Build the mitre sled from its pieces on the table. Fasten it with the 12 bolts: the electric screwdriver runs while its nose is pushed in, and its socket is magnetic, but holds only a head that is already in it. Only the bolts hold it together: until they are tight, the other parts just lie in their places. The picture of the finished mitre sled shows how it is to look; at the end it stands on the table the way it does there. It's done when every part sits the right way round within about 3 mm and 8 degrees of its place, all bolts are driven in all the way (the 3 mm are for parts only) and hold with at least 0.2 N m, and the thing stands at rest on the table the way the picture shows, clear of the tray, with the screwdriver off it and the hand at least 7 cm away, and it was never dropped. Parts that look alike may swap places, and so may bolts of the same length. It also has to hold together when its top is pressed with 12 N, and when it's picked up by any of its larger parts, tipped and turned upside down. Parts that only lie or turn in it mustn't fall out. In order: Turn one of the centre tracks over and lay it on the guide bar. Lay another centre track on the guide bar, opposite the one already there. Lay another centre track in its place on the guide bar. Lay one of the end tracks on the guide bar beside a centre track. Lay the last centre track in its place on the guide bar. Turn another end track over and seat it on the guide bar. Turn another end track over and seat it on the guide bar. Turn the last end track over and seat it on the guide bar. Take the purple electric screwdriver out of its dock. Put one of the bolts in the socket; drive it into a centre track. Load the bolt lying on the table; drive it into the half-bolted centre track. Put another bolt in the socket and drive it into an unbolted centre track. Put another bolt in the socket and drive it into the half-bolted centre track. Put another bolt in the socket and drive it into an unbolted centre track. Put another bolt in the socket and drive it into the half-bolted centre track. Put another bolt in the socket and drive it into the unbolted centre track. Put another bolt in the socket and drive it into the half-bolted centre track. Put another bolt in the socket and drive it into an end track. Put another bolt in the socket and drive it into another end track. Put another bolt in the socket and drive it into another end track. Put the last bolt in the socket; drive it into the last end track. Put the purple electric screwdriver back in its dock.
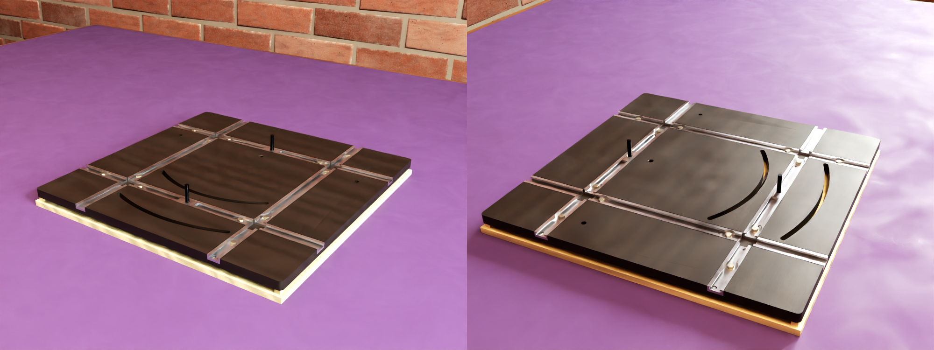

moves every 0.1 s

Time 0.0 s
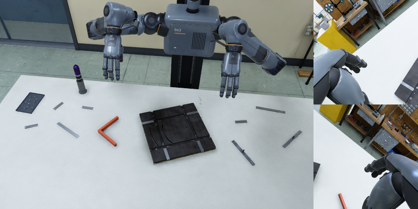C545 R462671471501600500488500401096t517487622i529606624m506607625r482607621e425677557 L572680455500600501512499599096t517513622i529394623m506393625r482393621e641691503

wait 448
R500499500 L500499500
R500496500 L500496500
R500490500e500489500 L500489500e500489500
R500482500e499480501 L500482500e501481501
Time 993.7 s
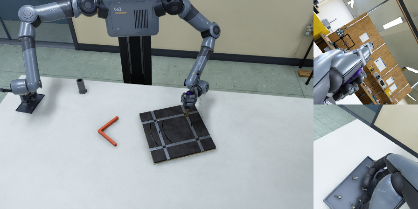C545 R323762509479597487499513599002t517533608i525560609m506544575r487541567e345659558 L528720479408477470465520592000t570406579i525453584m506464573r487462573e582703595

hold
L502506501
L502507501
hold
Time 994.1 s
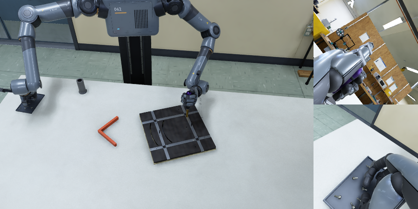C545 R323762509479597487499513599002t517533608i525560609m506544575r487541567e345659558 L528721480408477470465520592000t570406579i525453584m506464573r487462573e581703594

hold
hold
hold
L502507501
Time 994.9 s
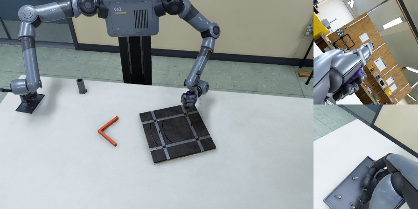C545 R323762509478597487499513599002t517533608i525560609m506544575r487541567e345659558 L528721480408477470465520592000t570406579i525453584m506464573r487462573e581703594

hold
hold
hold
hold
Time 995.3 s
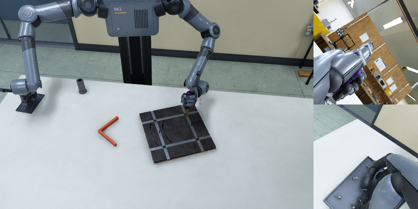C545 R323762509479597487499513599002t517533608i525560609m506544575r487541567e345659558 L528721479408477470465520592000t570406579i525453584m506464573r487462573e581704594

hold
Li500500498m500499499r500499499
hold
L502507501i500501497m500499495r500500496
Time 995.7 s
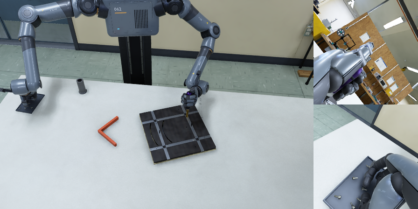C545 R323762509479597487499513599002t517533608i525560609m506544575r487541567e345659558 L528721479408478469465520592000t570407579i525452585m506463575r487462574e581703595

Li500500498m500499499r500499499
hold
Li500502497m500499497r500500496
L502506500502499502500i500500498r500500497
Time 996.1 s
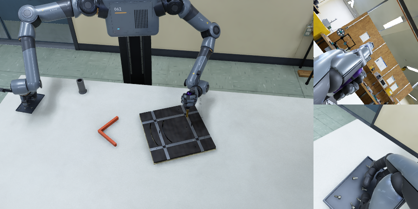C545 R323762509478597487499513599002t517533608i525560609m506544575r487541567e345659558 L528721480407478469465520592000t570407579i525452585m506463575r487461574e582703595

Lm500499499r500499499
Li500500498r500499499
Li500502497m500500494r500500495
Li500500498m500499499r500499499
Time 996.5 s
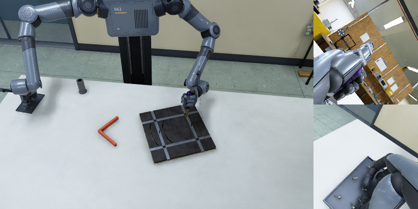C545 R323762509478597487499513599002t517533608i525560609m506544575r487541567e345659558 L528721479408478469465519591000t570407579i525452585m506463575r487461574e581703595

hold
Li500502497m500500494r500500495
hold
L501506501i500500498m500499499r500499499
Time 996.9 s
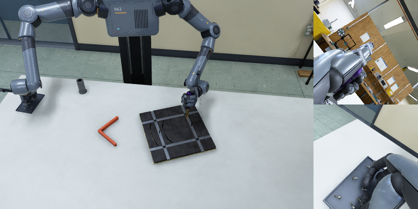C545 R323762509478597487499513599002t517533608i525560609m506544575r487541567e345659558 L528721479408478469465519592000t570407579i525452584m506463574r487462573e581703595

Li500500498m500499499r500499499
Li500502497m500499494r500500495
Lm500500493
Li500500498m500499499r500499499
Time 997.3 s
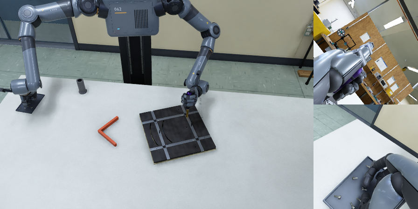C545 R323762509478597487499513599002t517533608i525560609m506544575r487541567e345659558 L528721480408478469465519591000t570407579i525453584m506464574r487462573e581703595

Li500501497m500499495r500500496
hold
Lr500500495
hold
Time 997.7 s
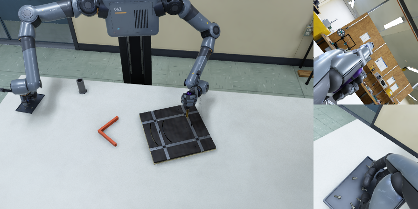C545 R323762509478597487499513599002t517533608i525560609m506544575r487541567e345659558 L528721480408478469465519591000t570407579i525453584m506464573r487463573e581703595

hold
hold
hold
hold
hold
hold
hold
hold
Li500501498
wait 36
R501501501501499500500
R501502503
R501503504502498501500
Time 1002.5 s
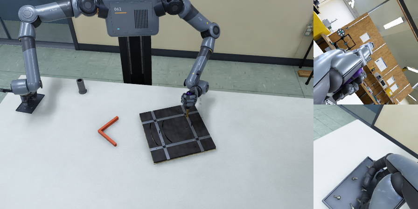C545 R323763509479597488498512599002t517533608i525560609m506544575r487541567e345659558 L528721480408477469465519591000t570407579i525453584m506464573r487463573e581704595

R501502504502497501500
R501502503502497500500
R501502502
R501503502501499501500
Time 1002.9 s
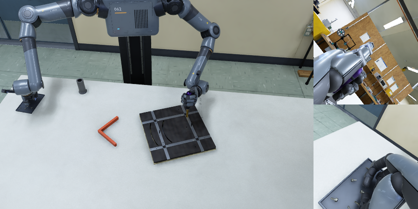C545 R323764511479597490495509599002t517533608i525560609m506544575r487541567e345660558 L528721480408477469465519591000t570407579i525453584m506464573r487463573e581704595

R501504501501499501500
R501505500
R501505500
R501505500
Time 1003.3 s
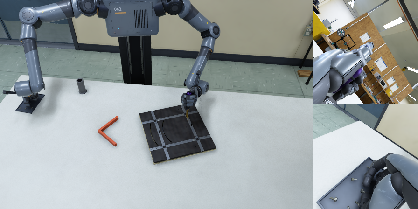C545 R323766512478597490494509599002t517533608i525560609m506544575r487541567e346661558 L528721480408477469465519591000t570407579i525453584m506464573r487463573e581704595

R501504499
R501500499
hold
hold
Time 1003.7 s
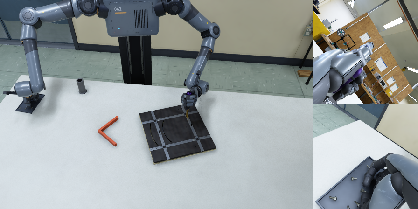C545 R323767512478597490494508599002t517533608i525560609m506544575r487541567e346662558 L528721480408477469465519591000t570407579i525453584m506464573r487463573e581704595

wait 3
Rt500501500i500499500
Rt500505500i500495500
hold
Ri500495500
Rt500503500i500495500
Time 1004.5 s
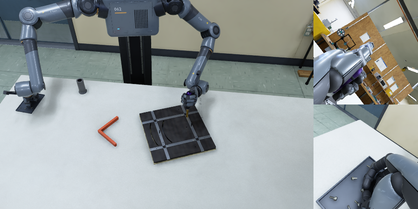C545 R323767512478597490494509599000t517537608i525555609m506544575r487541567e346662558 L528721480408477469465519591000t570407579i525453584m506464573r487463573e581704595

Rt500503500i500495500
Rt500503500
Rt500501500i500499500
Rt500501499i500498498r500500499
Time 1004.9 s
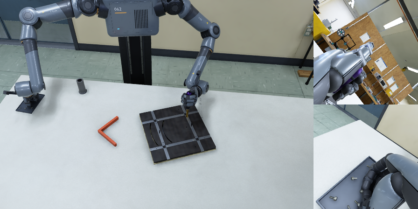C545 R323767512478597490494509599000t517539608i524551610m506544575r487541567e346662558 L528721480408477469465519591000t570407579i525453584m506464573r487463573e581704595

Rt501502498i500496497m500500497r500500497
hold
Rt501503499i500496498m500500497r500500497
Rm500500497r500500497
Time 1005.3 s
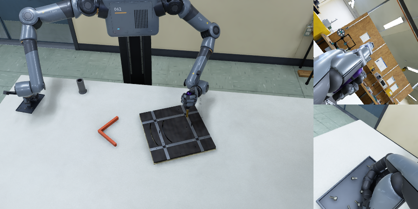C545 R323767512478597490494509599000t517539607i524551609m506544572r487541564e346662558 L528721480408477469465519591000t570407579i525453584m506464573r487463573e581704595

Rm500500497r500500497
Rm500500497
Rr500501498
hold
hold
